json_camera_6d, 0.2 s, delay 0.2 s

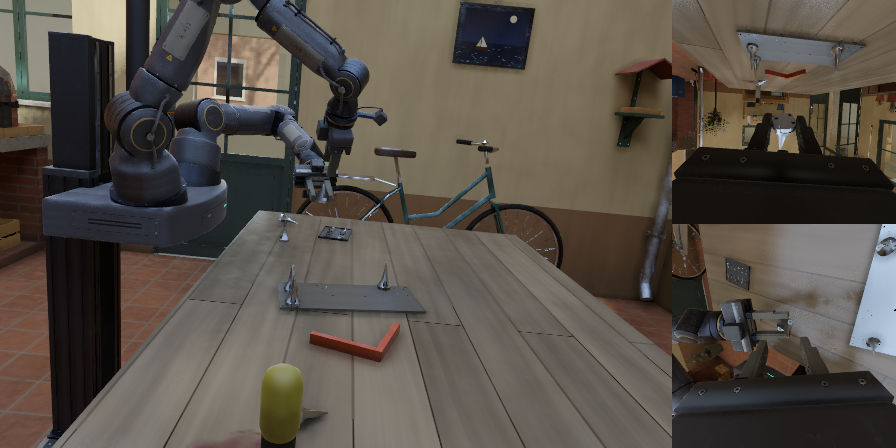R -14 -140 1173, -19 69 70, 15 73 -67, 44. L -37 -69 1247, 18 58 -79, 97 0 22, 32. Base. Camera 415, 9 -97 -23
{"right": {"position": [-0.014, -0.140, 1.173], "rotation": [0.970, 0.018, 0.242, 0.154, 0.727, -0.669], "gripper": 0.044}, "left": {"position": [-0.037, -0.069, 1.247], "rotation": [-0.133, 0.811, 0.569, 0.975, 0.003, 0.224], "gripper": 0.032}, "base": [0.000, 0.000, 0.000]}

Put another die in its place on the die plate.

{"right": {"position": [-0.014, -0.134, 1.178], "rotation": [0.970, 0.016, 0.241, 0.153, 0.732, -0.664], "gripper": 0.044}, "left": {"position": [-0.031, -0.076, 1.242], "rotation": [-0.165, 0.844, 0.511, 0.967, 0.037, 0.251], "gripper": 0.000}, "base": [0.000, 0.000, 0.000]}
